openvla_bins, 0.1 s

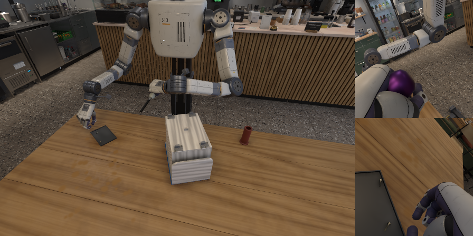R -489 49 1002, -9 78 61, -19 59 -78, 3, tips 18 34 106, 18 60 108, 7 44 74, -9 40 66, -21 39 60. L -100 -129 934, -12 39 91, 84 54 -12, 0, tips 36 -65 102, 20 -35 71, 5 -35 70, -9 -32 63, -22 -31 61. Base. Camera 712, 0 -79 -62

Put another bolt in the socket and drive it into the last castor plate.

128 128 128 127 139 137 7 128 128 128 128 128 128 128 128 128 128 128 128 128 128 128 128 128 128 128 128 128 0 128 128 128 128 128 128 128 128 128 128 128 128 128 128 128 128 128 128
